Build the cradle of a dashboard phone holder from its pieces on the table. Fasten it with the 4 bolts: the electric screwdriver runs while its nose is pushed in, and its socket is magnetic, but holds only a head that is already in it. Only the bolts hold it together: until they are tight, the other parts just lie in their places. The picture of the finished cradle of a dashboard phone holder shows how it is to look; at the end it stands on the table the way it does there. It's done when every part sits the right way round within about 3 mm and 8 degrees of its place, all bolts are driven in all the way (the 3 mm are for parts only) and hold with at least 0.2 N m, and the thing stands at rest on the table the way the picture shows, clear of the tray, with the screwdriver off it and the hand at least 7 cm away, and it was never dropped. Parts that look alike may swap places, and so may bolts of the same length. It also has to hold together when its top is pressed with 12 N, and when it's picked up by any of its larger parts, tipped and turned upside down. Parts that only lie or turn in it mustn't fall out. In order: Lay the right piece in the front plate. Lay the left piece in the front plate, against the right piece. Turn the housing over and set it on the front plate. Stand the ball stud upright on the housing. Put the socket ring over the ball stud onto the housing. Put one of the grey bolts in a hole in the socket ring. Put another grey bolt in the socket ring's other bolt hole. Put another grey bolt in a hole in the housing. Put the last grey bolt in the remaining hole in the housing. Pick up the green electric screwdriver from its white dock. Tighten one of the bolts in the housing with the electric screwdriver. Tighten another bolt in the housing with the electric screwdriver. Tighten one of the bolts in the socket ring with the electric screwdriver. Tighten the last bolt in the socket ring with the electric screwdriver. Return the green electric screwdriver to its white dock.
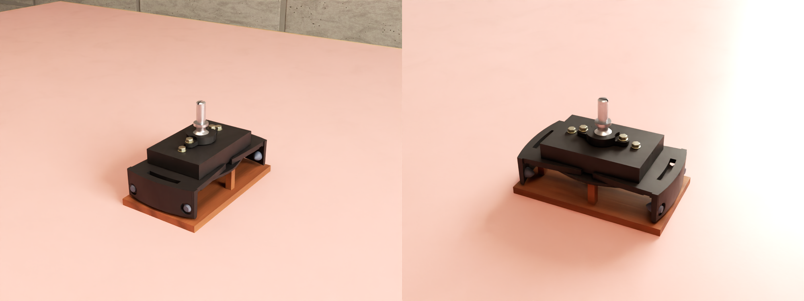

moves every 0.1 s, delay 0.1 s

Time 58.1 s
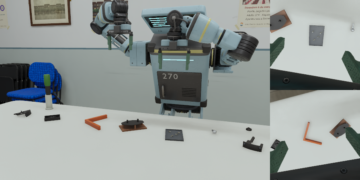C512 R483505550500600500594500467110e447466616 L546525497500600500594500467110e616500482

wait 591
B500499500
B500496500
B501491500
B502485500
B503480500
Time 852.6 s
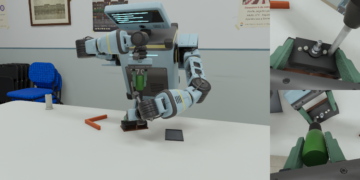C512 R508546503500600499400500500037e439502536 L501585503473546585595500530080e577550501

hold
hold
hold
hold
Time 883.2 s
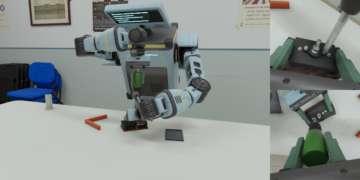C512 R505543502500600499400500500037e438500536 L501585503474546585596500530080e577550501

R500502500
hold
R499502500
R499502499500502500500
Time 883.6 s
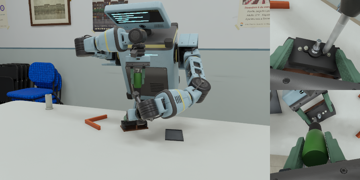C512 R505543502500600499400500500037e437501536 L501585503474546585596500530080e577550501

R499501499500509500500
R500501499500516500500
R500501499500518500500
R500501499500518500500
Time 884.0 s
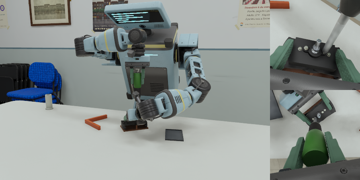C512 R505543502500600499402500520037e438500536 L501585503474546585596500530080e577550501

R500501500500518500500
R500501500500518500500
R500501499501518500500
R500500499501516500500
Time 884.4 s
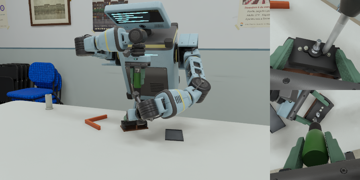C512 R505543502499600499411499546037e438500536 L501585503474546585596500530080e577550501

R500500500500508500500
hold
hold
R500499499
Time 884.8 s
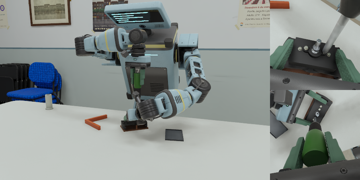C512 R505543502499600499415499553037e438500536 L501585503474546585596500530080e577550501

hold
hold
Re500504499
hold
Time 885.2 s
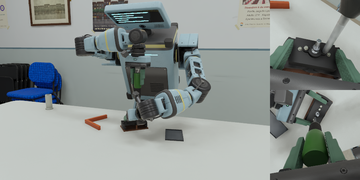C512 R505543502499600499415500553037e438500536 L501585503473546585596500530080e577551501

R500500499
R500500499 L500504500
hold
R500501500 L501505500
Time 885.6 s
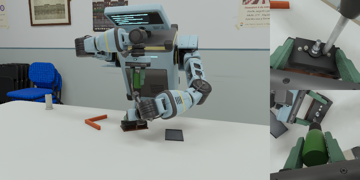C512 R505543502499600499415499553037e438501536 L501585503473546585596500530080e578552501

hold
L501506500
R500501499500505500500
R499501499500512500500
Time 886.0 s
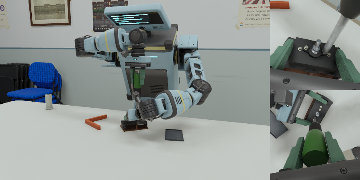C512 R505543502499600499417499555037e438501536 L501585503473546585596500530080e577552501

R500501499500516500500
R500501499500518500500
R500501500500518500500
R500501500500518500500
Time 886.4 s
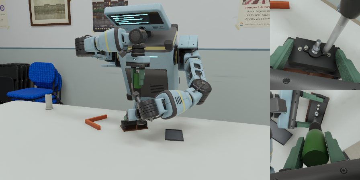C512 R505543502499600500434499575037e438500536 L501585503473546585596500530080e577552501

R500501499500518500500
R500500499500518499500
R500500499500514499500
hold
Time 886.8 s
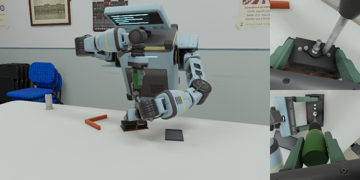C512 R505544502499600500455499589037e438500536 L501585503473546585596500530080e578552501

hold
hold
hold
hold
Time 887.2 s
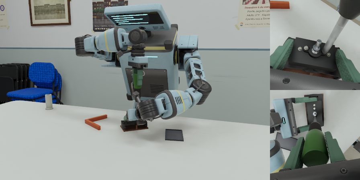C512 R505544502499600500456499590037e438500536 L501585503473546585595500530080e578552501

hold
hold
hold
R501501499
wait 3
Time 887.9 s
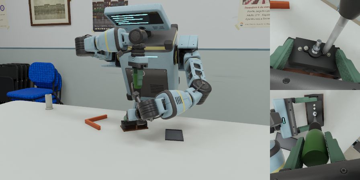C512 R505544502498600500456499590037e438500536 L501585503473546585595500530080e577552501

hold
hold
hold
hold
hold
hold
hold
hold
R500500499
hold
hold
R501501499
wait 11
R500500499
hold
hold
hold
R501501499
hold
hold
R500502499
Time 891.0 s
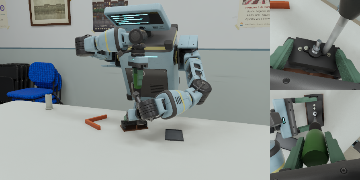C512 R505544502498600500456499590037e438500536 L501585503473546585595500530080e578552501

R500504500
hold
R501503499
R501504499
hold
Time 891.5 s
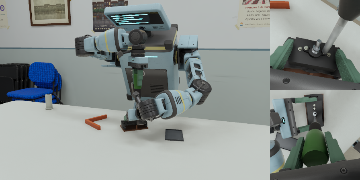C512 R505544502498600500456499590037e438500536 L501585503473546585595500530080e578552501

R500504499
R500504499
hold
R501505499
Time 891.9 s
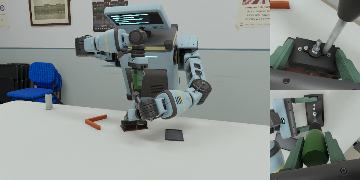C512 R505544502498600500456499590037e438500536 L501585503473546585595500530080e578552501

hold
hold
R500504499
hold
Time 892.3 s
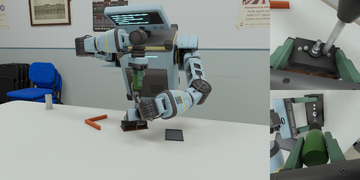C512 R505545502498600500456499590037e438500536 L501585503473546585595500530080e578552501

hold
R501505499
hold
hold
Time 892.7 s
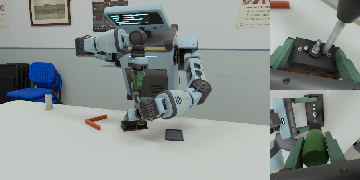C512 R505545502498600500456499590037e438501536 L501585503473546585595500530080e578552501

R500504499
hold
R500505499
hold
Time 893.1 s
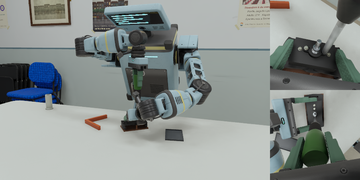C512 R505545502498600500456499590037e438501536 L501585503473546585595500530080e578552501

hold
hold
hold
R500505499
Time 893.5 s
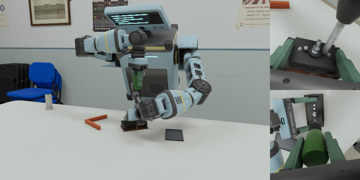C512 R505545502498600500456499590037e438501536 L501585503473546585595500530080e578552501

hold
hold
R501505499
hold
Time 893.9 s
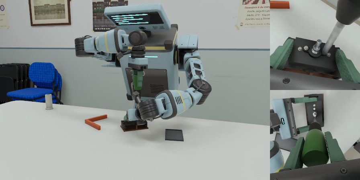C512 R505545502499600500456499590037e438501536 L501585503473546585595500530080e578552501

hold
hold
R500505499
hold
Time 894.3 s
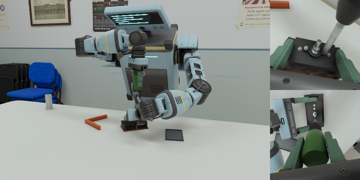C512 R505545502498600500456499590037e438501536 L501585503473546585595500530080e578552501

hold
hold
hold
R500505499
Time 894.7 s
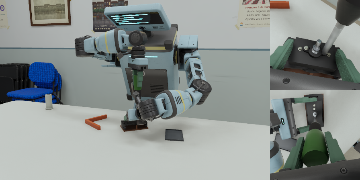C512 R505545502498600500456499590037e438501536 L501585503473546585595500530080e578552501

hold
hold
R501505499
hold
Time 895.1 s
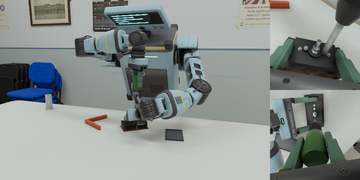C512 R505546502499600500456499590037e438501536 L501585503473546585595500530080e578552501

hold
R500505499
hold
hold
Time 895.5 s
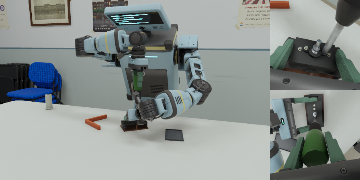C512 R505546502498600500456499590037e438501536 L501585503473546585595500530080e578552501

hold
hold
L500506500
hold
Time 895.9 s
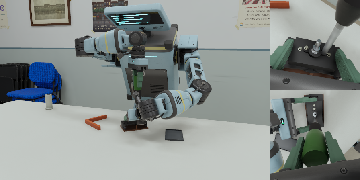C512 R505546502498600500456499590037e438501536 L501585503473546585595500530080e577552501

hold
hold
Re500517498
hold
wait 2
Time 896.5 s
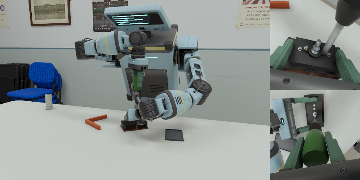C512 R505546502498600500456499590037e438505535 L501585503473546585595500530080e578553500

L500505500
L500506500
hold
hold
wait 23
